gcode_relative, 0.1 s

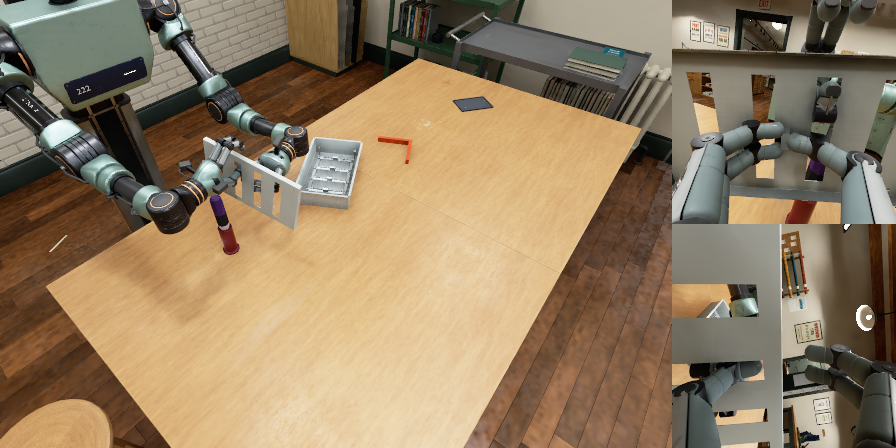R 629 62 315, -16 99 3, 14 -1 99, 41, tips 0 -31 130, 12 28 131, -12 28 131. L 655 51 230, 26 -97 4, -95 -25 17, 2, tips 0 11 129, 12 -8 130, -12 -8 130. Base. Camera 1318 -374 877, -46 52 -72, 76 65 -1

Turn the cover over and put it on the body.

T1 G91 G1 X0.9 Y-5.3 Z-0.2 A0.0 B0.0 C0.0 S42.4
T2 G91 G1 X0.0 Y0.0 Z0.0 A0.0 B0.0 C0.0 S0.0
